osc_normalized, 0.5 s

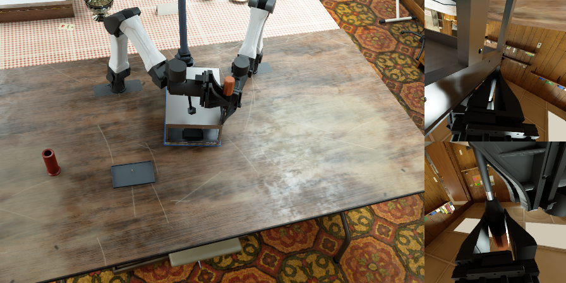R 443 28 1007, 31 95 0, -95 31 -2, 36. L 441 30 902, 80 -60 -11, 60 80 0, 10. Camera 1401 -410 2071, -58 25 -78, 29 95 9

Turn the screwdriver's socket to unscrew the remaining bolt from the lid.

[0.000, 0.000, 0.000, -0.001, -0.003, 0.002, 0.31, -0.006, -0.012, 0.005, -0.006, 0.001, -0.031, 0.32]
